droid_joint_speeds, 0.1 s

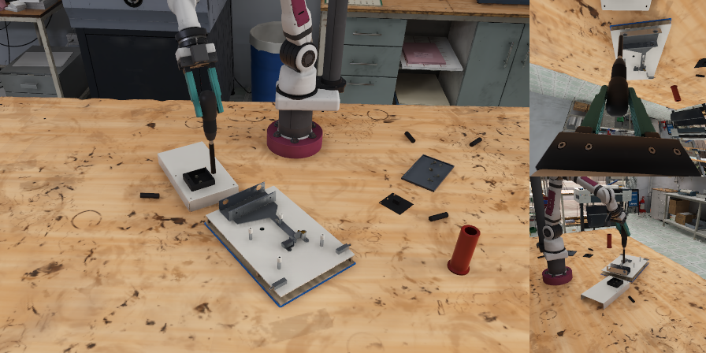R joints 52 7 108 19 74 -116, 332 -202 295, 52 25 -81, -43 90 0, 37. Camera 1276 -46 815, -80 -3 -60, -4 100 0

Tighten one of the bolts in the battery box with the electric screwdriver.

[0.56, -0.10, 0.18, -0.06, 0.15, -0.33, 0.67]
